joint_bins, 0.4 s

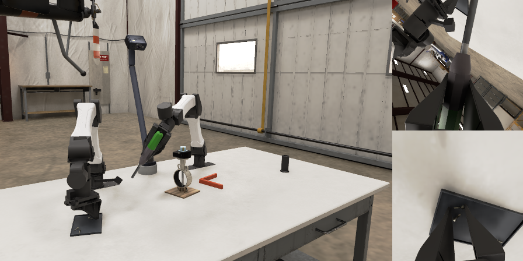R joints -28 25 99 57 90 55, 379 -427 15, -1 0 -100, 99 13 -1, 23. L joints 56 28 79 4 91 35, 383 -221 206, 54 -77 -35, 56 64 -53, 30. Camera 1438 -815 511, -77 61 -17, 62 79 2

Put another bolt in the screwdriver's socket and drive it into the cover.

128 128 127 127 128 128 19 128 128 128 128 128 128 69
